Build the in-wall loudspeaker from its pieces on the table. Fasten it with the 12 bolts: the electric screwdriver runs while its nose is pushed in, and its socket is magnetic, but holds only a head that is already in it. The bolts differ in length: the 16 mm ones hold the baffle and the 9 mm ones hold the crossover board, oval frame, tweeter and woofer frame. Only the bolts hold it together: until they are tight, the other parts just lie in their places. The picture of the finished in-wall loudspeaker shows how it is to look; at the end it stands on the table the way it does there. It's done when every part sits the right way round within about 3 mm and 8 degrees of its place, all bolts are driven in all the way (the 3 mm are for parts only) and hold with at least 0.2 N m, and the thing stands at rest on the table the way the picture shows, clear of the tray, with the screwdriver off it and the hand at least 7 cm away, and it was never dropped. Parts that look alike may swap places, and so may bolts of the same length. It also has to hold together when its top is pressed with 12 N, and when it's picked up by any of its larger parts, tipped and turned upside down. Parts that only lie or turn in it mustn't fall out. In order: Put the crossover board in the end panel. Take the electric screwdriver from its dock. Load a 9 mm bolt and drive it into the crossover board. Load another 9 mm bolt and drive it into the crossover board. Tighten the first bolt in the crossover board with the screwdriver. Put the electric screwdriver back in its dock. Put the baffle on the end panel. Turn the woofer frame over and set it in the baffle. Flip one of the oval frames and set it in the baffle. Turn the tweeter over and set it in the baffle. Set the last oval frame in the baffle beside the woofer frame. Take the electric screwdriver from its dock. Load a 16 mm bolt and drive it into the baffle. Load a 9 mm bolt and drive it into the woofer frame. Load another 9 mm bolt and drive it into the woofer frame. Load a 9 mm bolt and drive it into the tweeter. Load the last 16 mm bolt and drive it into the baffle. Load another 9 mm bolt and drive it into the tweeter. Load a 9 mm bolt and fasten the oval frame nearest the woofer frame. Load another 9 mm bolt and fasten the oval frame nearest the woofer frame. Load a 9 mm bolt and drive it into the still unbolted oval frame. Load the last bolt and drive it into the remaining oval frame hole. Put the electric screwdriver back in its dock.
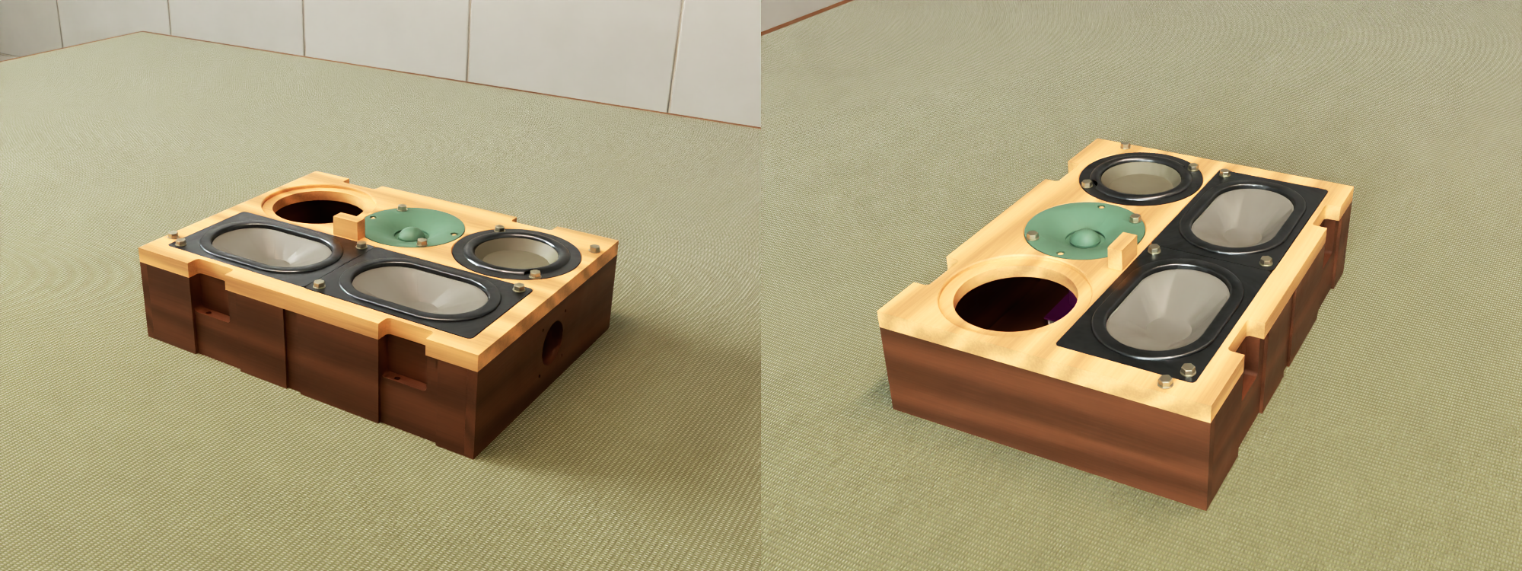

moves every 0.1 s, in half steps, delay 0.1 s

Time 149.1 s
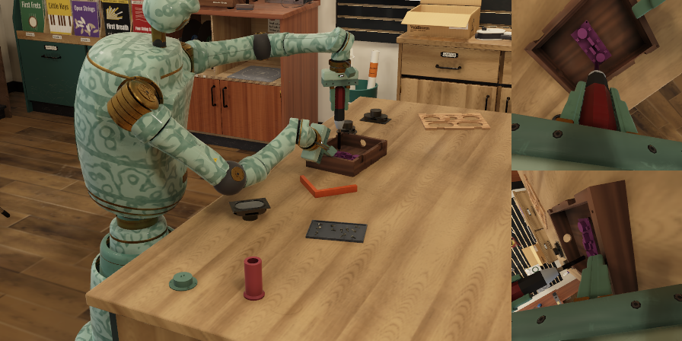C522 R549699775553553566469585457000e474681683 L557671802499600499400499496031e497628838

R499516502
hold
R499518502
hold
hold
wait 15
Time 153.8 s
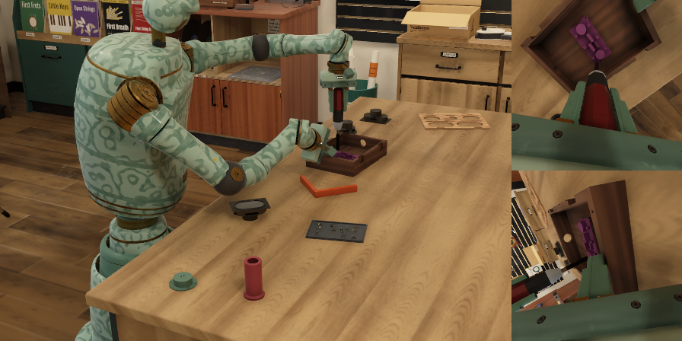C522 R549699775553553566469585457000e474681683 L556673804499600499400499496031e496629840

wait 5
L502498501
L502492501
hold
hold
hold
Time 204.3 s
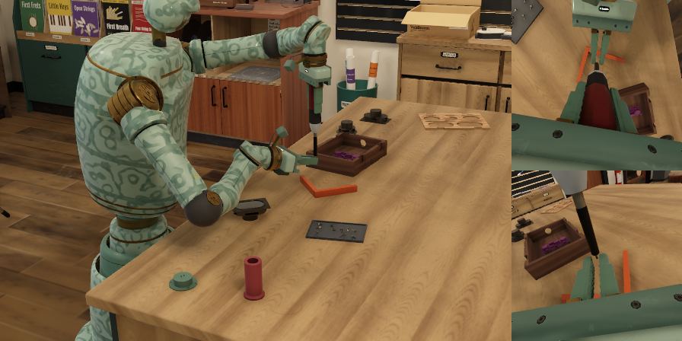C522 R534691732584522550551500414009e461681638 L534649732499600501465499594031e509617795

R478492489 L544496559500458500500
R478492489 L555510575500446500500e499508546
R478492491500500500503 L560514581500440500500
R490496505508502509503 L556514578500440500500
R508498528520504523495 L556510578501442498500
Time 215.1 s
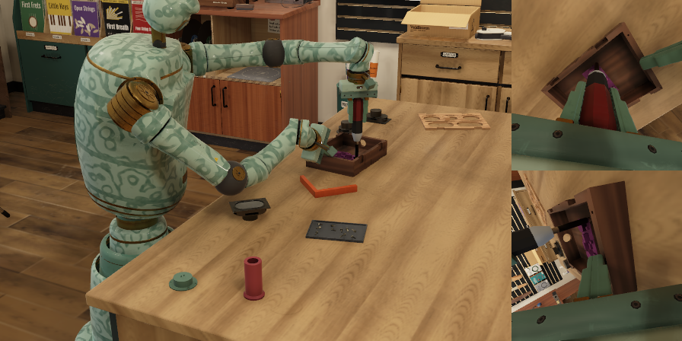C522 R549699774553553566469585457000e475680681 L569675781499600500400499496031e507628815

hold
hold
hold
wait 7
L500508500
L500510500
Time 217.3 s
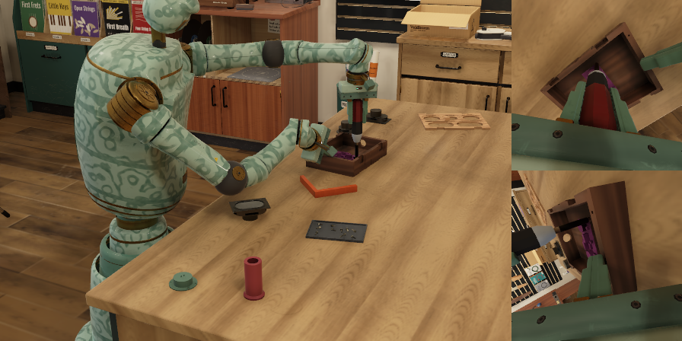C522 R549699774553553566469585457000e475680681 L569676781500600500400500495031e507629815

hold
hold
hold
L502512501
hold
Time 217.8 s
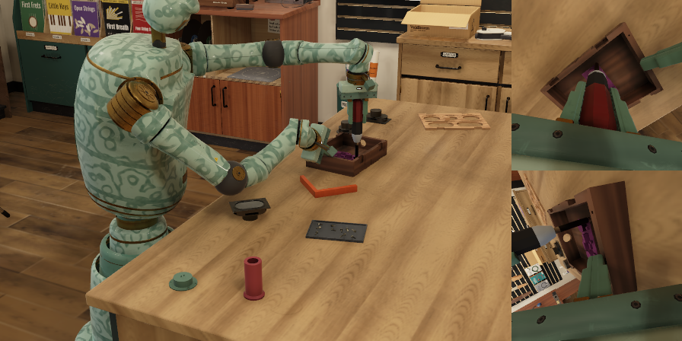C522 R549699774553553566469585457000e475680681 L569676781500600500400500495031e507629815

hold
hold
hold
hold
hold
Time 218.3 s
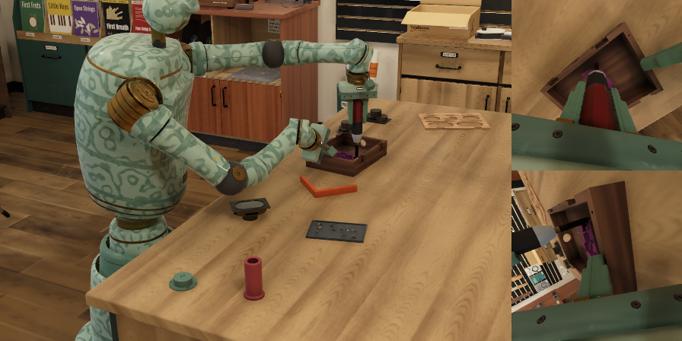C522 R549699774553553566469585457000e475680681 L569676781499600499400499495031e507629815

hold
hold
hold
hold
hold
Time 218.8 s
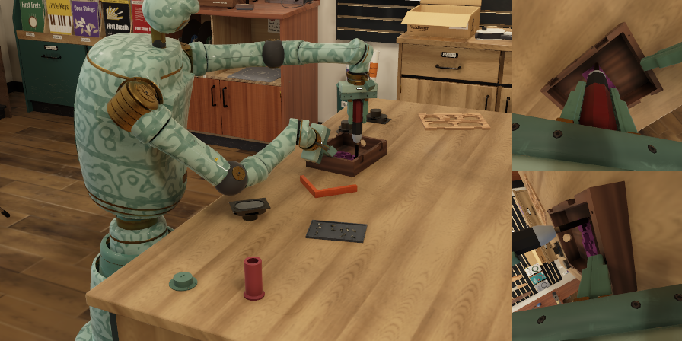C522 R549699774553553566469585457000e475680681 L569676781499600500400499496031e507629815

hold
hold
L500510500
L501502498
L503494499
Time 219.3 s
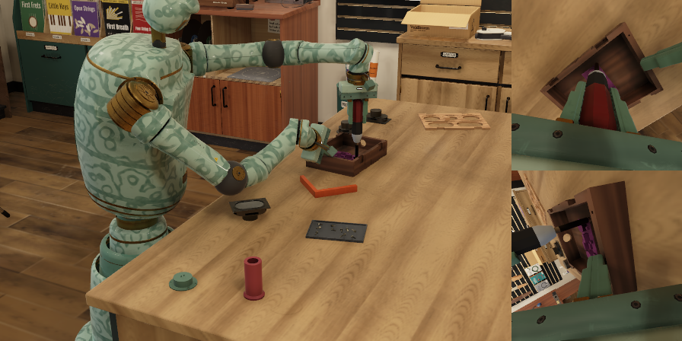C522 R549699774553553566469585457000e475680681 L569676781500600500400500495031e507629815

L502492501
L502490501
L500486500
L500482500
L499476502
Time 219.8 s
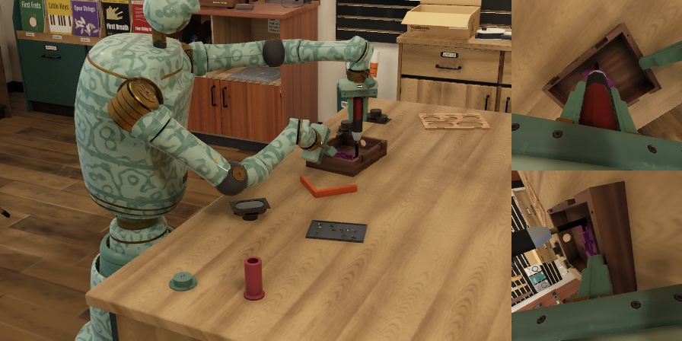C522 R549699774553553566469585457000e475680681 L569674781500600499400500496031e507627815

L497466508
L485472527
L473484550
L466494565
L463498568
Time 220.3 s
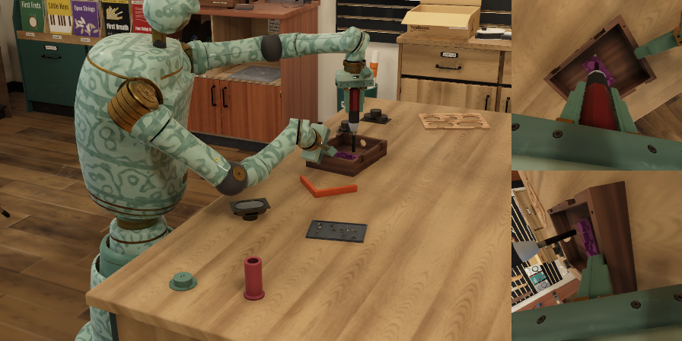C522 R549699774553553566469585457000e475680681 L565668788500600499400500496031e503625826

L464500564
L467504554
L480512535
L491520516
L498516506
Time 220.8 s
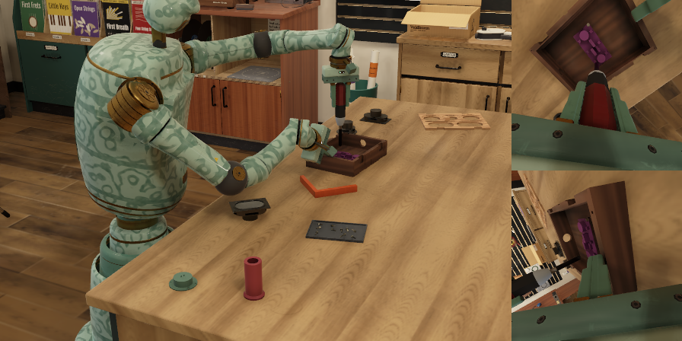C522 R549699774553553566469585457000e475680681 L557669801500600499400500496031e497626838

L499508502
hold
hold
L502500501
hold
hold
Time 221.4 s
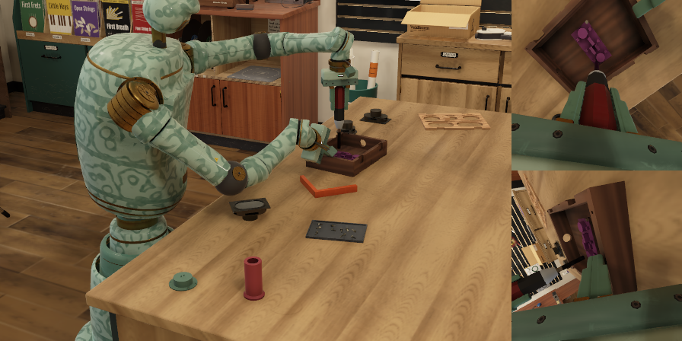C522 R549699774553553566469585457000e475680681 L557671802500600499400500496031e497628838

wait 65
L499502504
L496506511
L496508511
L497506508
hold
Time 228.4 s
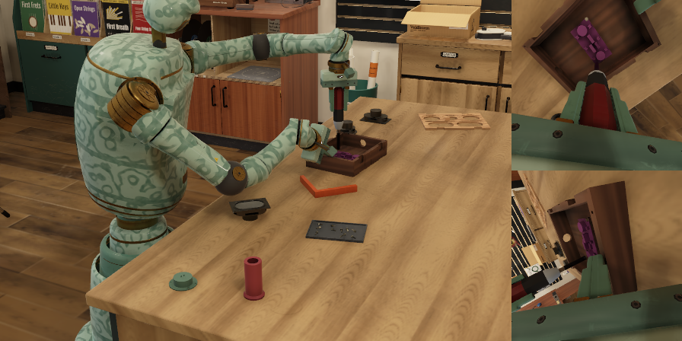C522 R549699774553553566469585457000e475680681 L556673803500600499400500495031e496628839

L501502503
hold
L500500500
L500500500
L499502502
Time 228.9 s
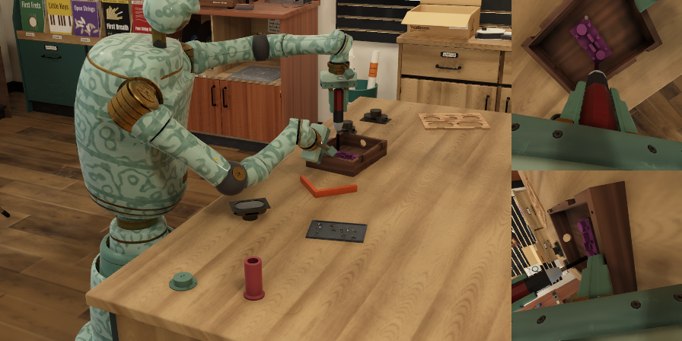C522 R549699774553553566469585457000e475680681 L556674803500600499400500496031e496629840

hold
L502502501
L502504501
L502506501
L500508500
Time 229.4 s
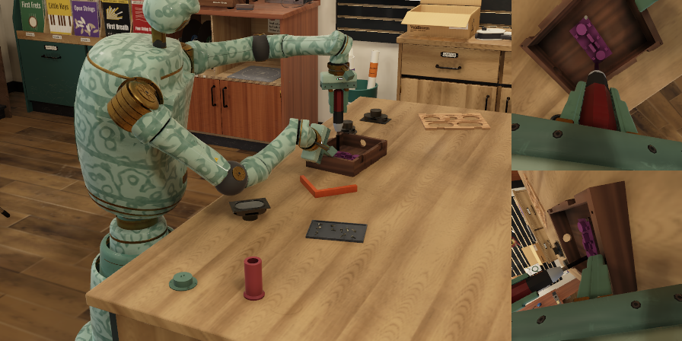C522 R549699774553553566469585457000e475680681 L556675803500600499400500496031e496630840

L499504502
hold
hold
L500504500
hold
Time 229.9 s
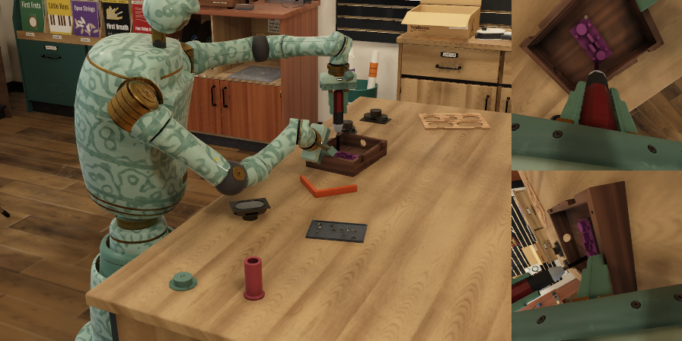C522 R549699774553553566469585457000e475680681 L556675803500600499400500496031e496630840

hold
hold
hold
L500506500
hold
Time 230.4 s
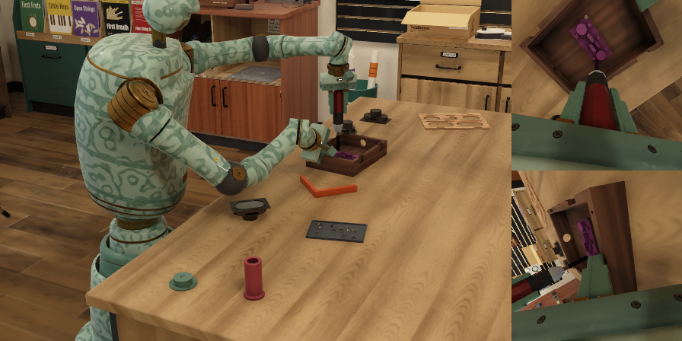C522 R549699774553553566469585457000e475680681 L556675803500600499400500496031e496630840

hold
hold
hold
hold
hold
